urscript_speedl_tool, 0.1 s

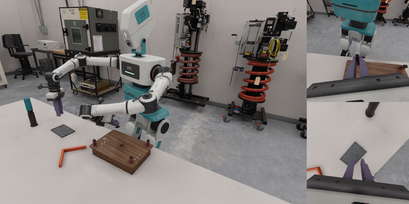R -629 560 1027, 0 100 0, 2 0 100, 23. L -212 543 887, 38 65 66, 92 -18 -34, 12. Base. Camera 687, 1 40 92, 100 -4 0

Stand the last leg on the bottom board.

speedl(in_tool([0.000, 0.000, 0.000, 0.00, 0.00, 0.00]), a=5) # right
rq_move(209) # right
speedl(in_tool([-0.047, -0.097, 0.065, -0.01, 0.03, 0.75]), a=5) # left
rq_move(255) # left
set_base([0.000, 0.000, 0.00])
